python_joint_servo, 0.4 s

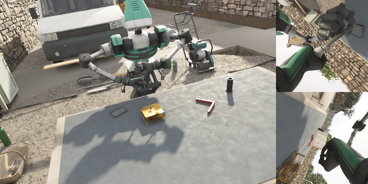R joints 88 72 -107 119 -143 -13 132, 518 -117 887, 90 33 -26, -35 94 0, 0, tips 18 41 106, 19 54 108, 7 43 71, -10 41 63, -22 40 57. L joints 110 19 -113 82 23 41 -29, 523 -182 1029, 44 -90 0, 88 43 20, 0, tips 35 -65 101, 20 -38 68, 5 -37 68, -10 -32 64, -22 -31 60. Torso joints 208. Base. Camera 1747 -413 1563, -86 17 -47, 26 96 -14
right.servo_j([1.534, 1.262, -1.876, 2.068, -2.499, -0.231, 2.311])
right.gripper.move(0.000)
right.move_thumb(0.018, 0.041, 0.106)
right.move_index(0.019, 0.054, 0.108)
right.move_middle(0.007, 0.043, 0.071)
right.move_ring(-0.010, 0.041, 0.063)
right.move_little(-0.022, 0.040, 0.057)
left.servo_j([1.913, 0.335, -1.972, 1.439, 0.394, 0.719, -0.500])
left.gripper.move(0.000)
left.move_thumb(0.035, -0.065, 0.101)
left.move_index(0.020, -0.038, 0.068)
left.move_middle(0.005, -0.037, 0.068)
left.move_ring(-0.010, -0.032, 0.064)
left.move_little(-0.022, -0.031, 0.060)
torso.move(0.208)
base.move(0.000, 0.000, 0.000)

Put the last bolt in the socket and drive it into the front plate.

right.servo_j([1.535, 1.263, -1.877, 2.069, -2.500, -0.230, 2.312])
right.move_thumb(0.018, 0.042, 0.105)
right.move_middle(0.007, 0.044, 0.071)
right.move_little(-0.021, 0.040, 0.056)
left.servo_j([1.933, 0.338, -1.972, 1.449, 0.394, 0.715, -0.480])
left.move_thumb(0.034, -0.069, 0.100)
left.move_index(0.020, -0.044, 0.056)
left.move_middle(0.005, -0.044, 0.057)
left.move_ring(-0.011, -0.041, 0.055)
left.move_little(-0.022, -0.041, 0.048)
